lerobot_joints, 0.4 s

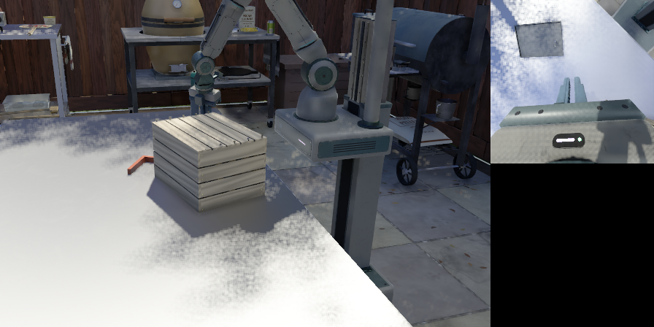R joints 11 28 -7 124 -22 32 -42, 429 -171 127, -10 -22 -97, -69 72 -9, 8. Torso joints 528. Base. Camera 855 1555 662, -30 -88 -37, -95 31 2
{"j1.pos": 11.1, "j2.pos": 28.5, "j3.pos": -7.0, "j4.pos": 123.6, "j5.pos": -21.6, "j6.pos": 32.0, "j7.pos": -42.0, "grip.pos": 7, "t1.pos": 527.7, "forward.pos": 0.0, "left.pos": 0.0, "turn_left.pos": 0.0}

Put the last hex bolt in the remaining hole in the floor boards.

{"j1.pos": 32.1, "j2.pos": 37.7, "j3.pos": 0.6, "j4.pos": 118.2, "j5.pos": -9.5, "j6.pos": 24.6, "j7.pos": -52.5, "grip.pos": 8, "t1.pos": 527.7, "forward.pos": 0.0, "left.pos": 0.0, "turn_left.pos": 0.0}
